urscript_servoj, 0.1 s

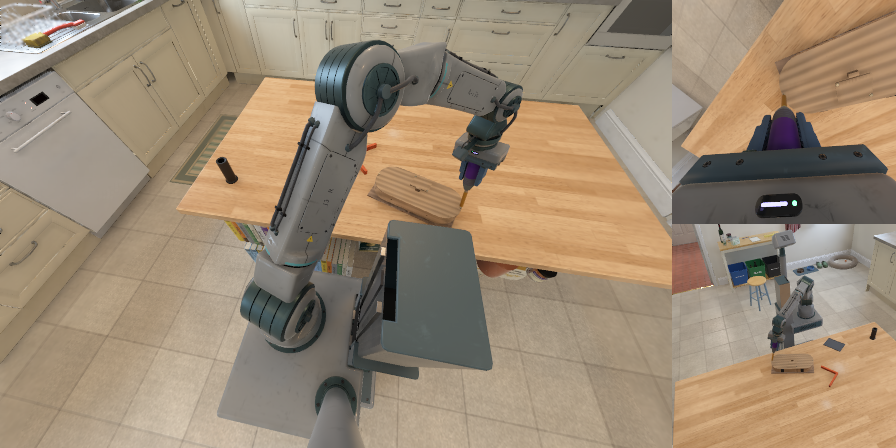R joints 108 37 -35 82 12 57 -13, -368 -431 190, -25 1 -97, 76 -61 -20, 34. Torso joints 431. Base. Head -80 58. Camera -65 82 668, 9 -52 -85, -99 -17 0
servoj([1.8877, 0.6468, -0.6183, 1.4311, 0.2107, 0.9958, -0.2352])
rq_move(175)
set_torso([0.431])
set_base([0.000, 0.000, 0.0000])
set_head([-1.3975, 1.0138])

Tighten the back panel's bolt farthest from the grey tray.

servoj([1.8866, 0.6455, -0.6187, 1.4318, 0.2102, 0.9955, -0.2350])
rq_move(198)
set_base([0.000, 0.000, 0.0001])
set_head([-1.3953, 1.0138])
